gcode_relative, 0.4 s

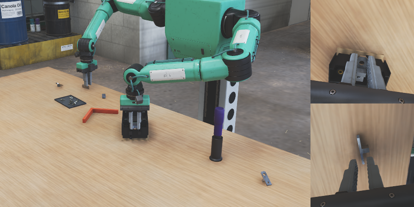R 353 -525 795, 0 0 -100, -99 -11 0, 17. L 615 109 833, 0 0 -100, 71 -70 0, 17. Camera 1588 1117 1479, -68 -63 -37, -68 73 1

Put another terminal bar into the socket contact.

T1 G91 G1 X0.2 Y0.1 Z0.0
T2 G91 G1 X-0.2 Y0.2 Z-3.1 A0.0 B0.0 C0.0 S0.0
